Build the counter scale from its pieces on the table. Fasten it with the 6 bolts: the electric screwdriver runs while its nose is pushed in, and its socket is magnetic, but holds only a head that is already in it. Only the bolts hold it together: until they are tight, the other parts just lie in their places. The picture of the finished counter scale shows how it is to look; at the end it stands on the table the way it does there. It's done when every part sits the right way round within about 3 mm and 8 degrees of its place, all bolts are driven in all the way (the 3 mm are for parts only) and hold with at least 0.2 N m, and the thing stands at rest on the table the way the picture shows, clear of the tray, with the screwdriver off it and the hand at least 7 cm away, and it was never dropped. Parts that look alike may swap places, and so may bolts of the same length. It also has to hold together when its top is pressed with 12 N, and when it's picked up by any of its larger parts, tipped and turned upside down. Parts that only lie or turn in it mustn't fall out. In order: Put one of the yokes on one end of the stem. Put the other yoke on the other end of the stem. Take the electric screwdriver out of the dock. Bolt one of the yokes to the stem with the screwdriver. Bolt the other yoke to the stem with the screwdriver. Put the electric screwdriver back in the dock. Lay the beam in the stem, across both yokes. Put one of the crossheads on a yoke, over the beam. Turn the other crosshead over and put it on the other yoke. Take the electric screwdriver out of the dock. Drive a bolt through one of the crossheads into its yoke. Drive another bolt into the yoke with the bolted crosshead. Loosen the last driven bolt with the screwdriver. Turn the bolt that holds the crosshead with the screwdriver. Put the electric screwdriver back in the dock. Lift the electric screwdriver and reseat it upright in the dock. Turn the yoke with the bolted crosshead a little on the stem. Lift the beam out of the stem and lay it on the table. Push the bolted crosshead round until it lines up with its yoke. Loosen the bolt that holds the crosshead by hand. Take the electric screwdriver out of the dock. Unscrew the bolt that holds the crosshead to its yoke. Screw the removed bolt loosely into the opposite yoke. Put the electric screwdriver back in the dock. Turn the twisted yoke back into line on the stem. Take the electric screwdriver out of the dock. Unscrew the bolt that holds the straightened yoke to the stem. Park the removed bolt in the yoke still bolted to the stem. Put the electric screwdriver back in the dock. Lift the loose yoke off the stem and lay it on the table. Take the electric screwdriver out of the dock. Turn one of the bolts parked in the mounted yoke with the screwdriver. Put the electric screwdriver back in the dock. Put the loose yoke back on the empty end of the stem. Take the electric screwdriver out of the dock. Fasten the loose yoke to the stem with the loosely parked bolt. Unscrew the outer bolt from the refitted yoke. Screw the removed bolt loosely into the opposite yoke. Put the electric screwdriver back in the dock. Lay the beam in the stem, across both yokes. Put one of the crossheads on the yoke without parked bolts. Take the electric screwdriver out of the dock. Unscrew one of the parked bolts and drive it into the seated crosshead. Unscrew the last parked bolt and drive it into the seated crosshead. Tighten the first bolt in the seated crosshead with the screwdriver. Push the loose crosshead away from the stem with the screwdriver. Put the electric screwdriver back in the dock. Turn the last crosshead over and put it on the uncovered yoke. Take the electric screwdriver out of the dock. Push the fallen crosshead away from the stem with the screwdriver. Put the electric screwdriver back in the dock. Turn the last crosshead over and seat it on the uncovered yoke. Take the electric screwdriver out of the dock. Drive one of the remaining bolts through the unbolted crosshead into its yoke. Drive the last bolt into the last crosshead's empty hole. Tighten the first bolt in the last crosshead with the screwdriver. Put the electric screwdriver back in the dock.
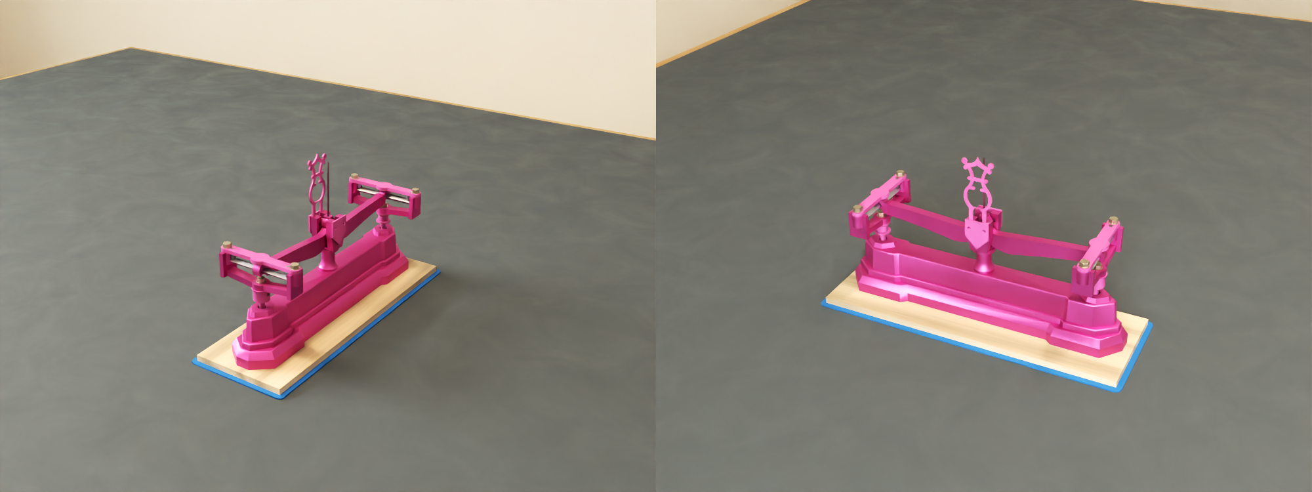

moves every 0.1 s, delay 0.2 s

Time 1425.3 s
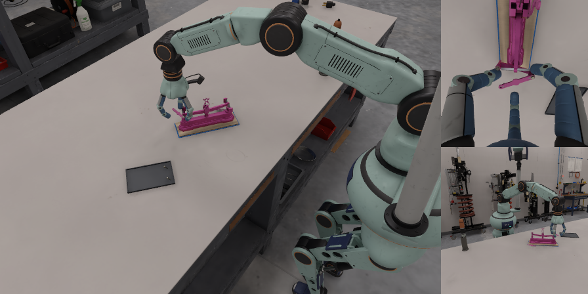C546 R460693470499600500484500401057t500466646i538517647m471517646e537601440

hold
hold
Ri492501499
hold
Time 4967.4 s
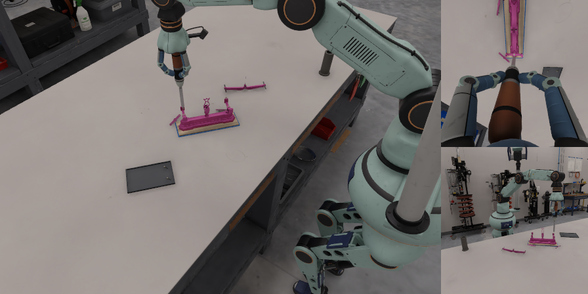C546 R464652470500600503476503403022t500475645i514507644m486506644e545584438

hold
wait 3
R502495500
R504490500501499501500
R510482501501499502500
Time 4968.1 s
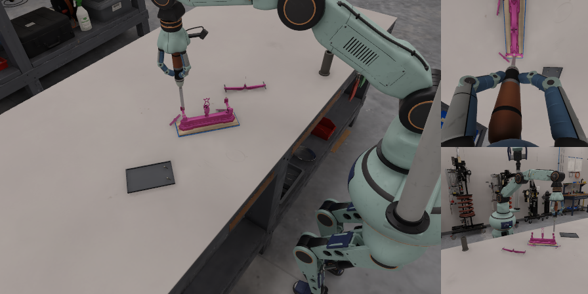C546 R464652470501600503476503403022t500475645i514507644m486506644e545583438

R518474503501499503500
R527471506501499503500
R535470509501499503500
R542476511501500502500
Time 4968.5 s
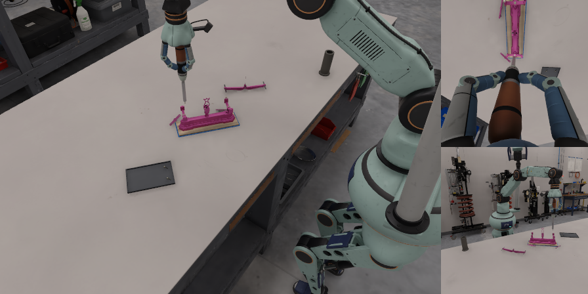C546 R468645471498600504477503403022t500475645i514507644m486506644e551575437

R546485512501501500500
R545498512500502498500
R542512512499502497500
R534522511499501496500
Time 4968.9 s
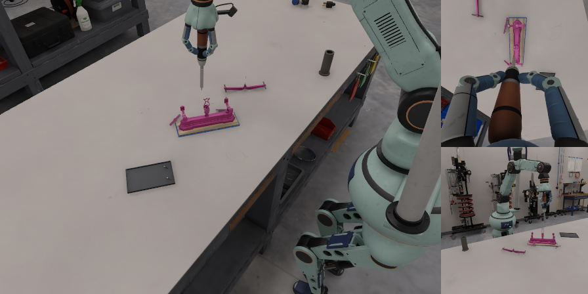C546 R488635476494600506476504403022t500475645i514507644m486506644e570556435

R525527510499500496500
R515525507499500497500
R508518505499500498500
R503510502
